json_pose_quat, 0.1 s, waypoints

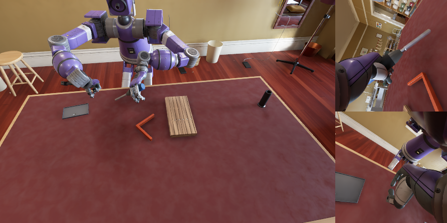R 502 -139 120, 0 0 -100, -100 0 0, 2, tips 17 34 106, 18 60 108, 7 43 74, -10 40 66. L 578 152 173, 53 36 -77, -79 54 -29, 0, tips 19 -68 114, 22 -74 125, 5 -42 121, -13 -61 121. Base. Camera 1242 301 789, -68 -1 -73, -3 100 2
{"right": {"position": [0.502, -0.139, 0.120], "rotation": [0.002, -0.708, 0.706, 0.000], "gripper": 0.002, "thumb": [0.017, 0.034, 0.106], "index": [0.018, 0.060, 0.108], "middle": [0.007, 0.043, 0.074], "ring": [-0.010, 0.040, 0.066]}, "left": {"position": [0.578, 0.152, 0.173], "rotation": [0.337, -0.481, 0.809, 0.021], "gripper": 0.000, "thumb": [0.019, -0.068, 0.114], "index": [0.022, -0.074, 0.125], "middle": [0.005, -0.042, 0.121], "ring": [-0.013, -0.061, 0.121]}, "base": [0.000, 0.000, 0.000]}

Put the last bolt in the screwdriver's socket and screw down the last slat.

{"right": {"position": [0.502, -0.138, 0.120], "gripper": 0.001, "middle": [0.007, 0.043, 0.075]}, "left": {"rotation": [0.340, -0.483, 0.807, 0.022], "thumb": [0.022, -0.088, 0.099], "index": [0.022, -0.063, 0.123], "middle": [0.005, -0.036, 0.117]}, "base": [-0.004, -0.041, 0.052]}
